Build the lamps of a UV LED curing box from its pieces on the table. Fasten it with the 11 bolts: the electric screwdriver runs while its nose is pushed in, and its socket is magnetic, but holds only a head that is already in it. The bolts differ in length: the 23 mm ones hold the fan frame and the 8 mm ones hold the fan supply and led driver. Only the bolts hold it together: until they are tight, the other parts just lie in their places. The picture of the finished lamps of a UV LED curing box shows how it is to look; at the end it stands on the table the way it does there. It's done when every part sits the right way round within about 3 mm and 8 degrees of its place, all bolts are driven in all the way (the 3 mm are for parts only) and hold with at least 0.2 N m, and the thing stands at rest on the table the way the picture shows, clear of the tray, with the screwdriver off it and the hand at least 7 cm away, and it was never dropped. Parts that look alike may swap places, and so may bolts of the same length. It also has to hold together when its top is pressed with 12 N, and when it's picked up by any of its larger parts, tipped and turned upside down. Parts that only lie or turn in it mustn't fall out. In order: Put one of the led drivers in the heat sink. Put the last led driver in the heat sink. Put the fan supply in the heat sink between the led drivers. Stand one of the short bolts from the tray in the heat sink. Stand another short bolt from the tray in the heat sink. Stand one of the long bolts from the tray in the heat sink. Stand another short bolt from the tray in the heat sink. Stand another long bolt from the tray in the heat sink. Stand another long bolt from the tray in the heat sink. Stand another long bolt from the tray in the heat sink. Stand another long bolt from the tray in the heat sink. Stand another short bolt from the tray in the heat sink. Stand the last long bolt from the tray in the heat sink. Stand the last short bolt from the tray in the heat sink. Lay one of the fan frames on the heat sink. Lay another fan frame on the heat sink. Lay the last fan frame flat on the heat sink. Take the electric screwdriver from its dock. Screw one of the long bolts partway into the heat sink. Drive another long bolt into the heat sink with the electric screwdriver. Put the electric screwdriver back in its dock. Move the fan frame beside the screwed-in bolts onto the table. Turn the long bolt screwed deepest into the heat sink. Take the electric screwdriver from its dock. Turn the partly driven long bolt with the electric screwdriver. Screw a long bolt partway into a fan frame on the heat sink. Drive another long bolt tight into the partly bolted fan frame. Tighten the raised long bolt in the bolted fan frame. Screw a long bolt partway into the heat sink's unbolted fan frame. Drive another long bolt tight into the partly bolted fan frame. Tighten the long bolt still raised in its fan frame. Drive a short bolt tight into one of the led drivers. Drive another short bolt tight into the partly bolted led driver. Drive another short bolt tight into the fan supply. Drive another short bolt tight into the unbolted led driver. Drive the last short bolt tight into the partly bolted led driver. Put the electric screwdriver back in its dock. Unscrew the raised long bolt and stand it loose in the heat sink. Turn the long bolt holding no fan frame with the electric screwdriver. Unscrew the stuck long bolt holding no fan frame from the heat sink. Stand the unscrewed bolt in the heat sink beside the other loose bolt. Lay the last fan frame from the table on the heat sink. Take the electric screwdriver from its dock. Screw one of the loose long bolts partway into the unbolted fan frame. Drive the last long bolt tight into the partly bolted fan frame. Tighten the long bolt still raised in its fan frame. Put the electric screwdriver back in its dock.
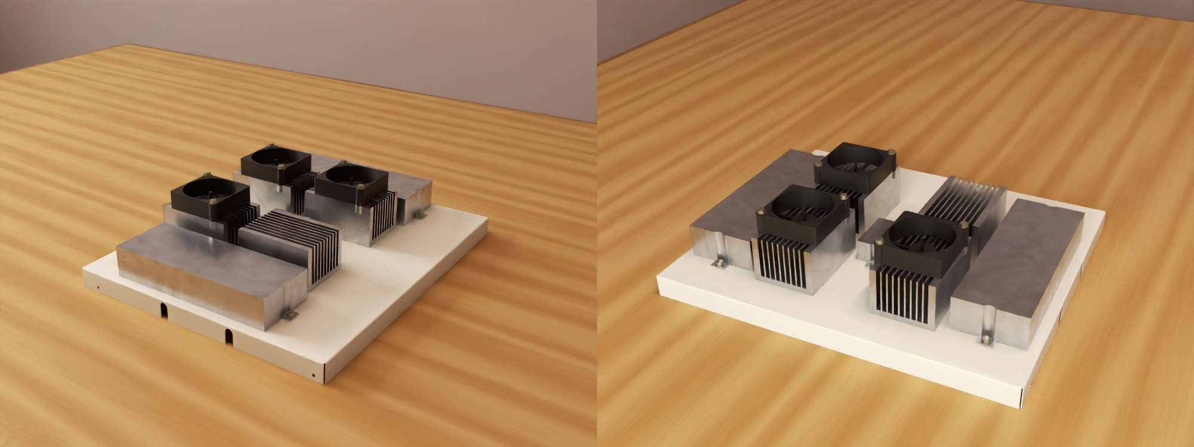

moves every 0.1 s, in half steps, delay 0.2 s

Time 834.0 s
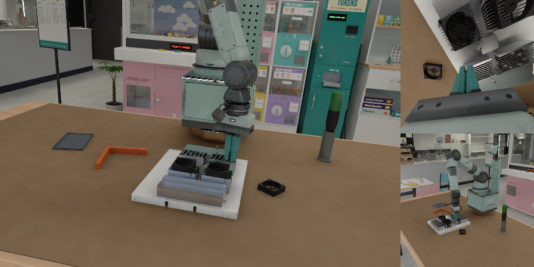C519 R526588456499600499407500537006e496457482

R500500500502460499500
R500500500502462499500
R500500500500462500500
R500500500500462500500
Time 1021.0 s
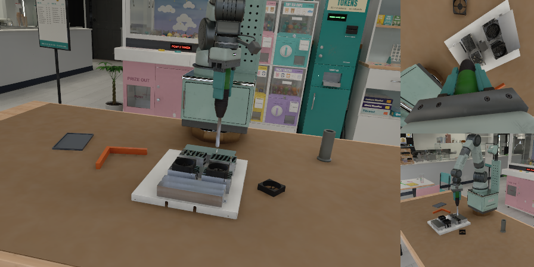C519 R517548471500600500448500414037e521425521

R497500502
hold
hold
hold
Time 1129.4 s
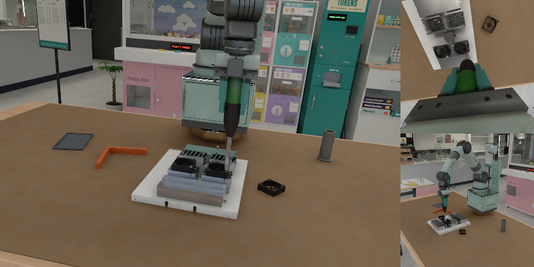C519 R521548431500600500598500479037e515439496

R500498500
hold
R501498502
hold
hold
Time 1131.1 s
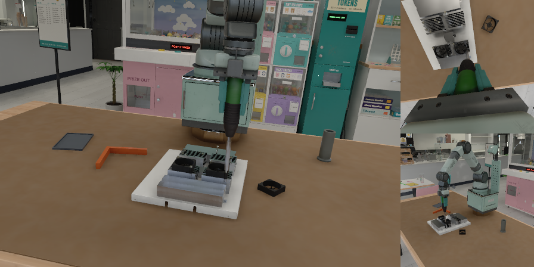C519 R521548431500600500598500479037e515439496

hold
hold
hold
R500504500
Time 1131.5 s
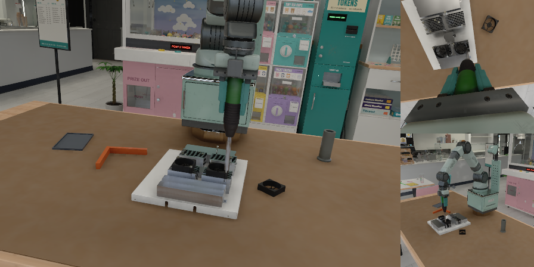C519 R521548431500600500598500479037e515439496

R500506500
hold
R500506500
hold
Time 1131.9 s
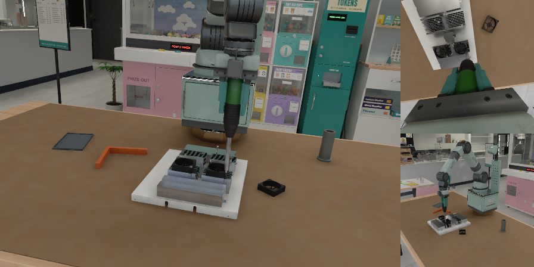C519 R521548431500600500598500479037e515439496

hold
R500506500
hold
hold
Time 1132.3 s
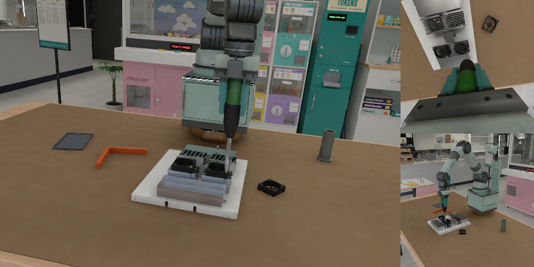C519 R521548431500600500598500479037e515440496

R500506500
hold
R501508502
hold
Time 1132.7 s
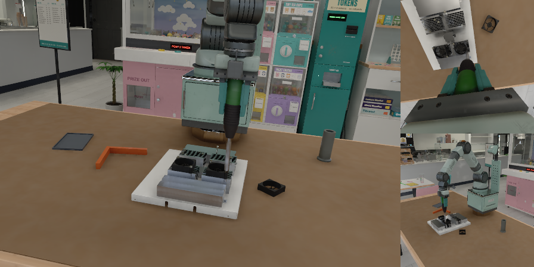C519 R521548431500600500598500479037e515440496

hold
hold
R500506500
hold
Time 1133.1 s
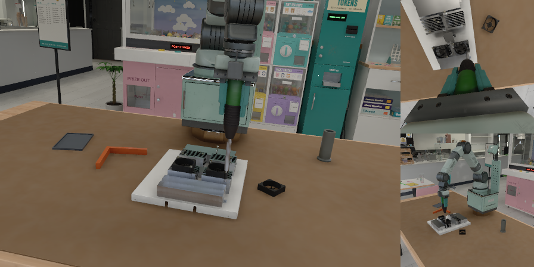C519 R521549432500600500598500479037e515440496

R498508501
hold
hold
hold
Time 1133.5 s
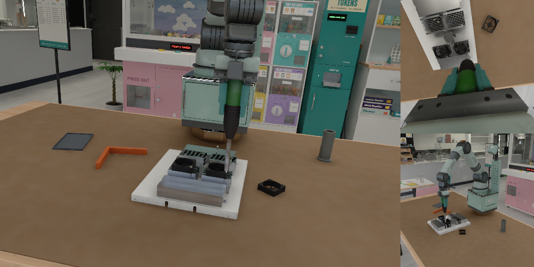C519 R521549432500600500598500479037e515440495

hold
hold
R500508500
hold
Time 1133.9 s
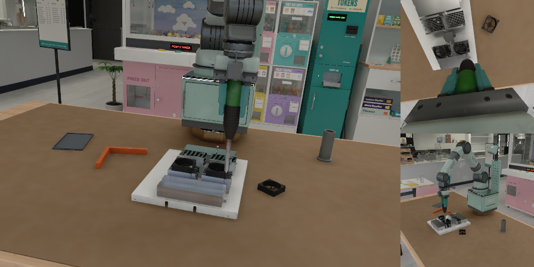C519 R521549432500600500598500479037e515440495

hold
hold
hold
hold
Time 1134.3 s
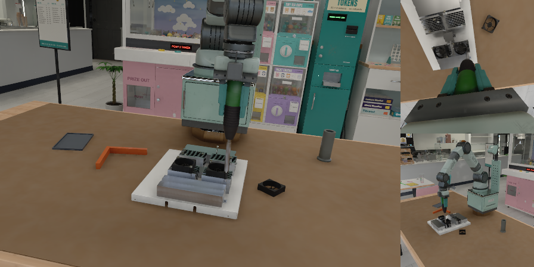C519 R521549431500600500598500479037e515440495

R500508500
hold
hold
hold
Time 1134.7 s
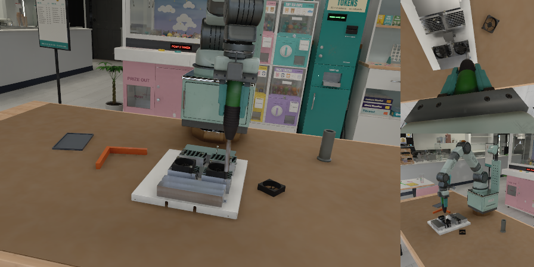C519 R521549431500600500598500479037e515440495

hold
R501508502
hold
hold
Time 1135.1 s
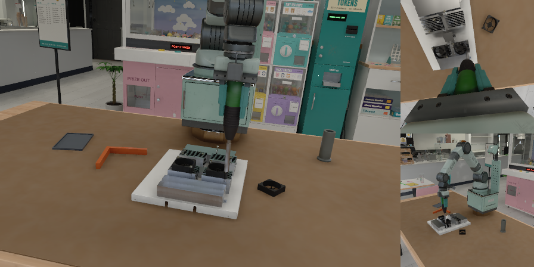C519 R521549431500600500598500479037e515440495

hold
R498508501
hold
hold
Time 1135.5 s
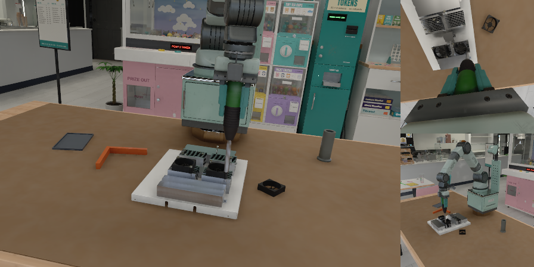C519 R521550431500600500598500479037e515440495

hold
R500508500
hold
hold
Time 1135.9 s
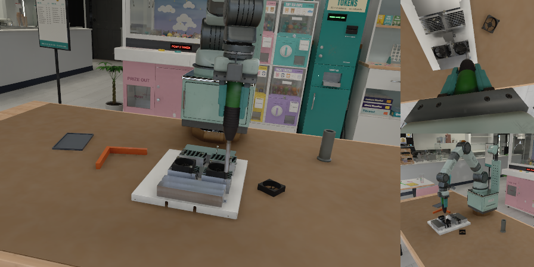C519 R521550431500600500598500479037e515440495

hold
hold
hold
R501508502
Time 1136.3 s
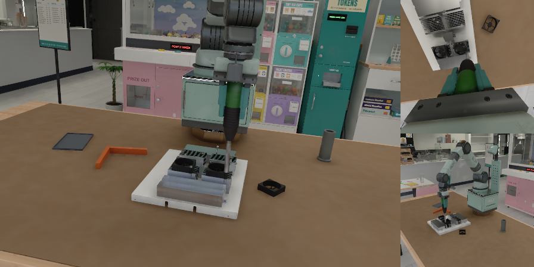C519 R521550431500600500598500479037e515440495

hold
hold
R498508501
hold
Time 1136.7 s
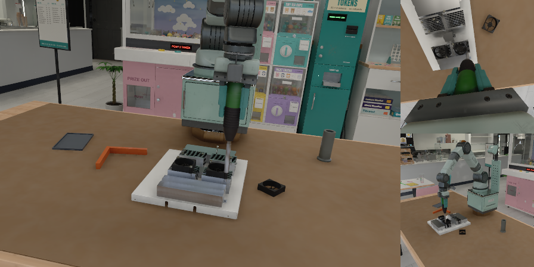C519 R521550431500600500598500479037e515440495

hold
hold
hold
hold
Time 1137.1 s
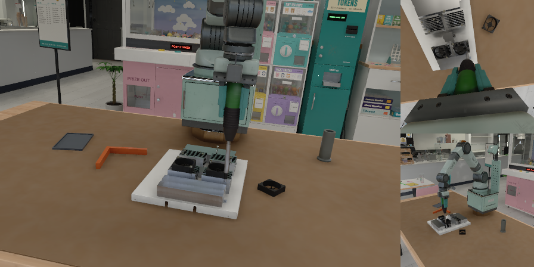C519 R521550431500600500598500479037e515440495

hold
hold
hold
Re514504495
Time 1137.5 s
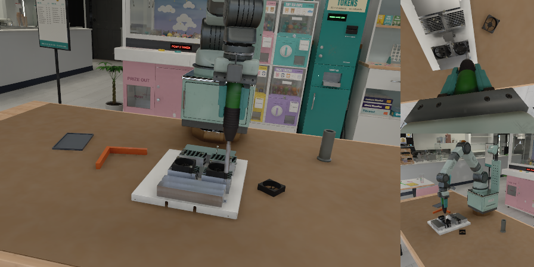C519 R521550431500600500598500479037e515440495

hold
hold
R500498500
R501480502
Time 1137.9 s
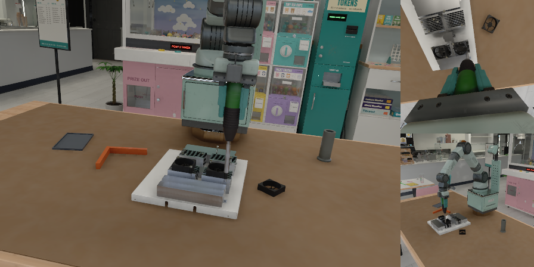C519 R521550431500600500598500479037e517440495

R492460510
R480442528
R467440544
R463456556
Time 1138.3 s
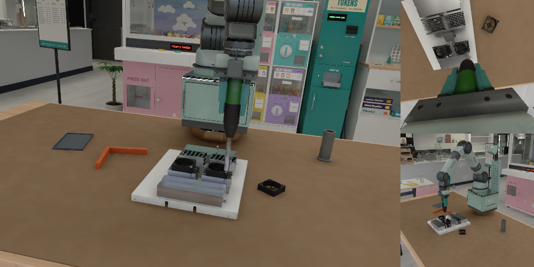C519 R520545433500600500598500479037e516436500

R466476553
R477498537
R489510522
R493510512
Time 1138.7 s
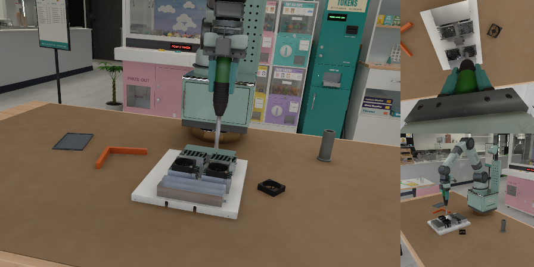C519 R513538443500600500598500479037e513430509

R498504504
R500502500
R500504500
R500504500
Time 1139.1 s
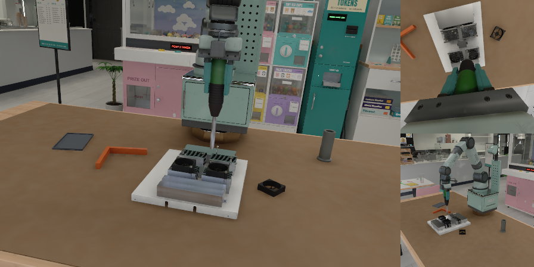C519 R512540445500600500598500479037e513430509

R500502500
R500500500
hold
hold
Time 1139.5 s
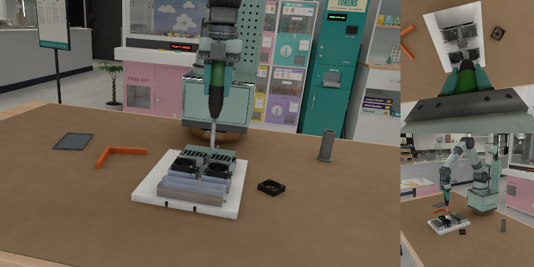C519 R512541445500600500598500479037e513430509

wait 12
R500500500
R500504500
R500508500
R500510500
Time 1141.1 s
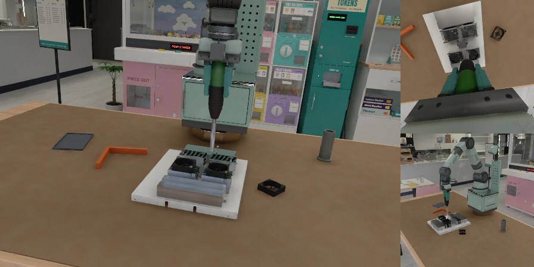C519 R512542445500600500598500479037e513431508

R500510500
R500508500
R502508499
R502510499
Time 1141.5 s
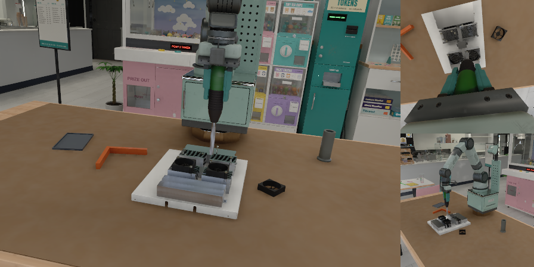C519 R512544445500600500598500479037e513432507

R500510500
R498510501
R498510501
R500510500
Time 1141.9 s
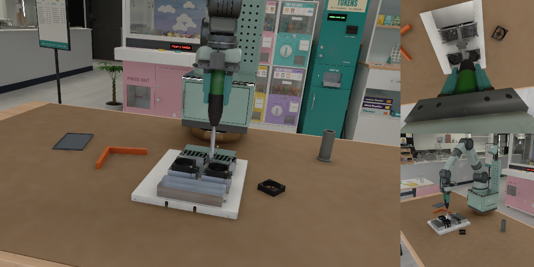C519 R512547445500600500598500479037e513432505

R502508499
R500498500
hold
hold
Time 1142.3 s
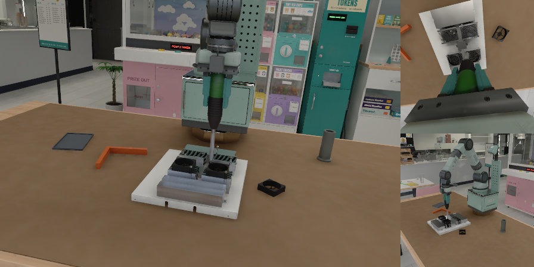C519 R512548445500600500598500479037e513433505

hold
hold
hold
hold
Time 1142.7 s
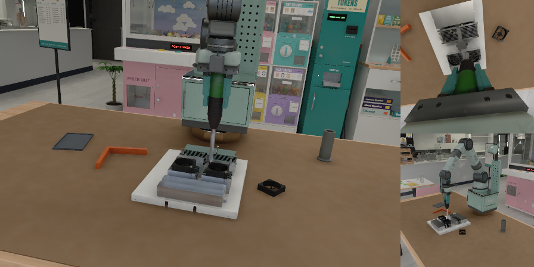C519 R512548445500600500598500479037e513433505

hold
R500502500
R500506500
R500510500
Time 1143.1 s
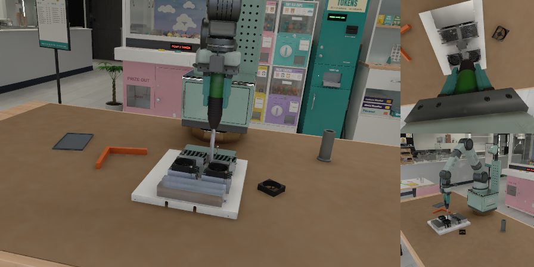C519 R512548445500600500598500479037e513433505

hold
R500504500
hold
R500506500
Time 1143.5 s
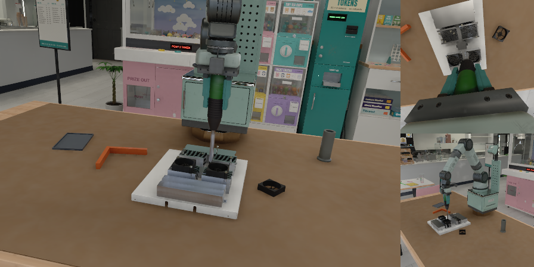C519 R512549445500600500598500479037e513433504

hold
R500506500
R500506500
R500508500
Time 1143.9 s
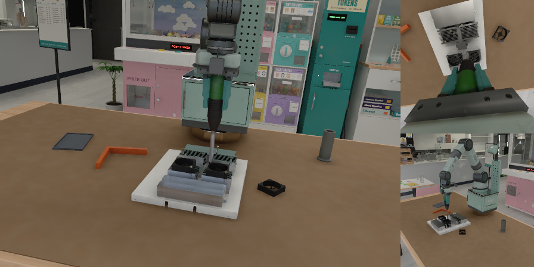C519 R512549445500600500598500479037e513433504

hold
hold
hold
hold
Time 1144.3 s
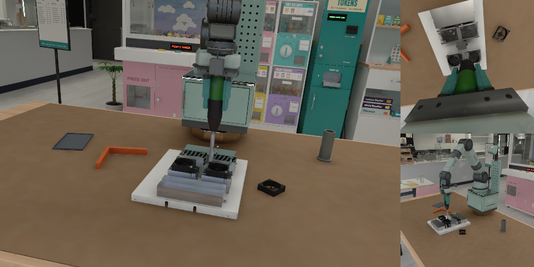C519 R512549445500600500598500479037e513434504

R500506500
R500508500
hold
hold
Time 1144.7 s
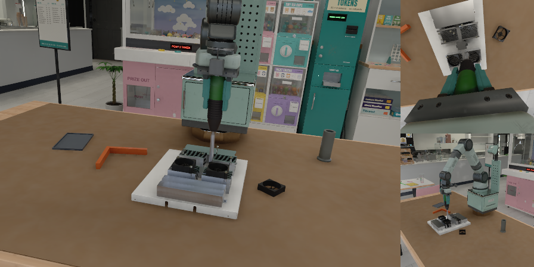C519 R512550445500600500598500479037e513434503

hold
hold
hold
hold
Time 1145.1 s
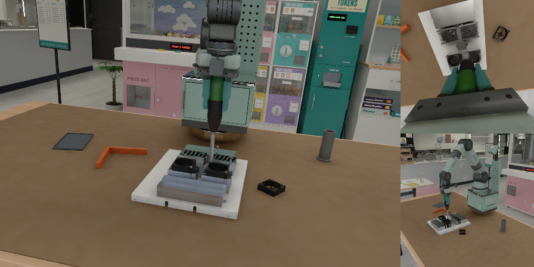C519 R512550445500600500598500479037e513434503

R500508500
hold
hold
hold
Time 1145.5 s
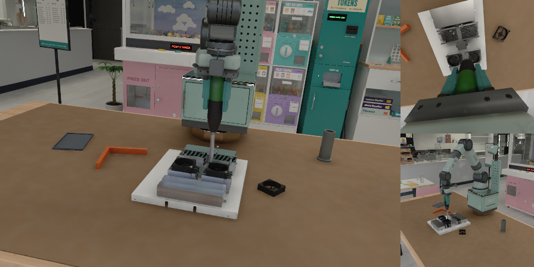C519 R512550445500600500598500479037e513434503

hold
hold
hold
hold
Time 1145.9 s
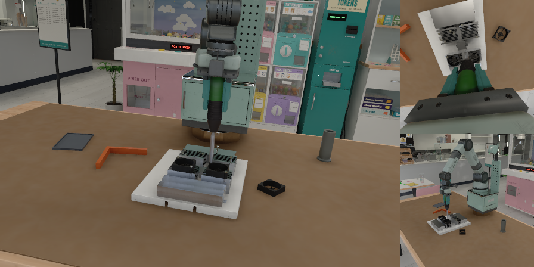C519 R512550445500600500598500479037e513434503

R500506500
hold
R500508500500500500500
hold
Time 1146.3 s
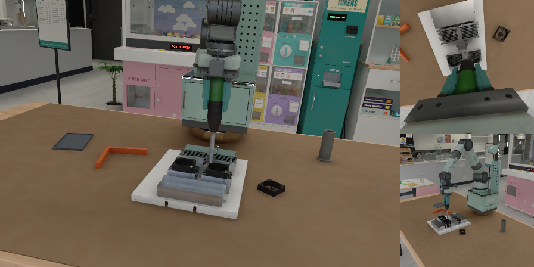C519 R512550445500600500598500480037e513434503

hold
R501506502
hold
hold
hold
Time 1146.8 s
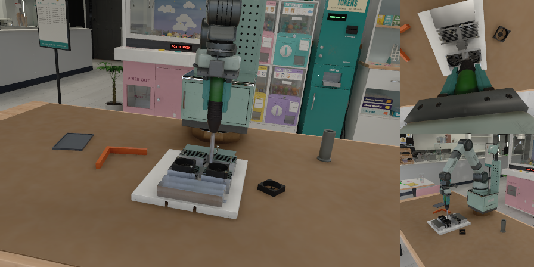C519 R512550445500600501598500480037e513434503

hold
R500508500
hold
hold
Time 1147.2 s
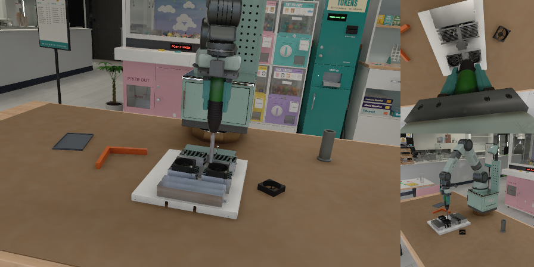C519 R512550445500600501598500480037e513434503

R499506503
hold
hold
R500508500
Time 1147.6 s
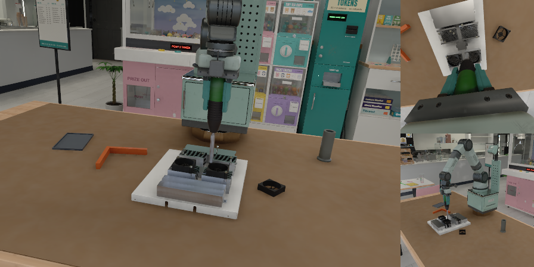C519 R512550445500600500598500480037e513434503

hold
hold
hold
R501506502
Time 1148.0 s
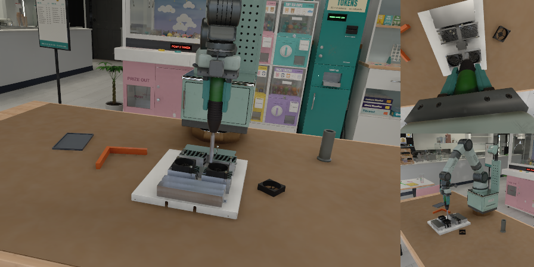C519 R512550445500600501598500480037e513434503

hold
hold
hold
hold
hold
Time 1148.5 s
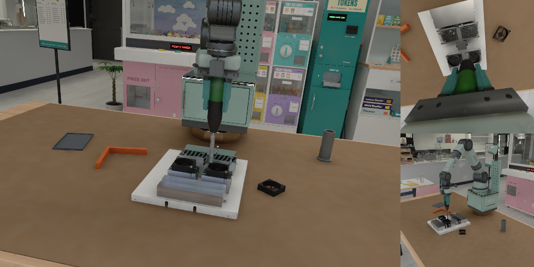C519 R512550445500600501598500480037e513434503

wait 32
R500496500
R501480502
R498466511
R491454526
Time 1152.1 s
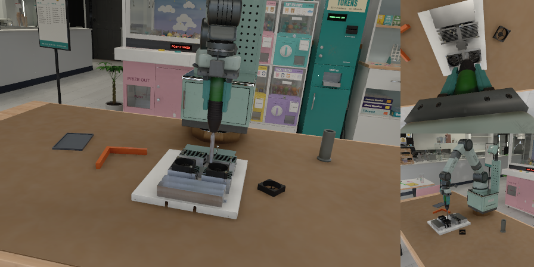C519 R512549445500600501598500480037e513433504

R483454550
R481466576
R483480585
R488496574
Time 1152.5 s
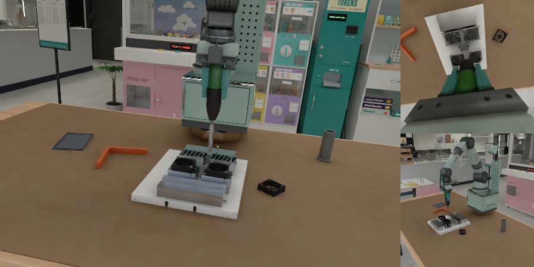C519 R509541453500600500598500479037e512427515

R490508556
R495518532
R497518517
R498512508
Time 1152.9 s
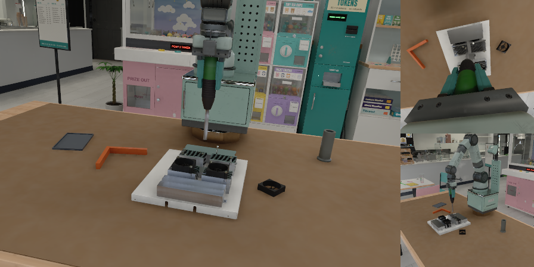C519 R507542466500600500598500479037e511424522

R498506501
R500504500
R500504500
R500504500
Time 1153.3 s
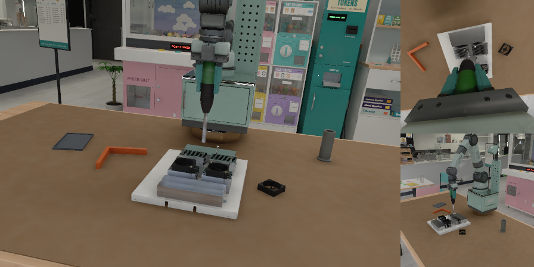C519 R507545468500600501598500480037e511424521

hold
R500500500
hold
hold
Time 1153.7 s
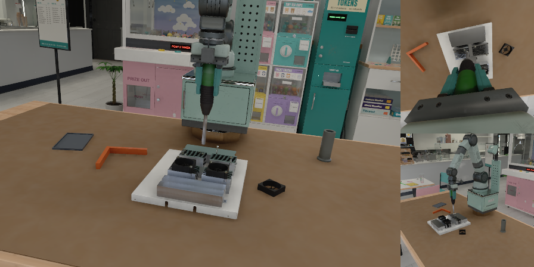C519 R507546468500600500598500479037e511425520

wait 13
R500500500
R500506500
R501514502
R501516502
R501518502
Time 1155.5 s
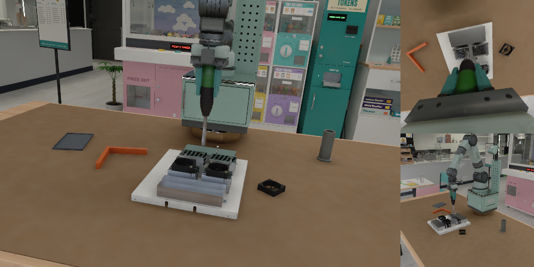C519 R507547468500600500598500479037e511425519

R500516500
R500516500
R499512498
R499510498
